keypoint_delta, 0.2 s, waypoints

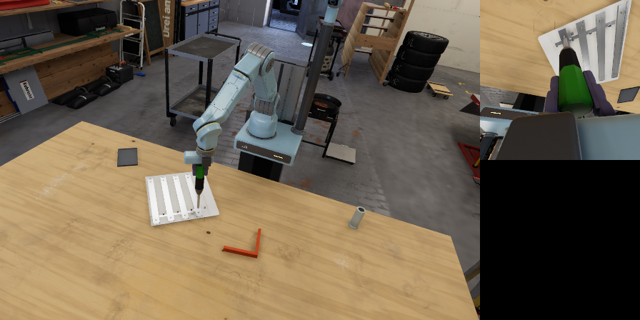R -50 700 868, 0 100 0, -98 0 -19, 33. Base. Camera 1691, 7 58 81, 99 -12 0

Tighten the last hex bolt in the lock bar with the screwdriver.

R503511497468500493531500506 B500500500
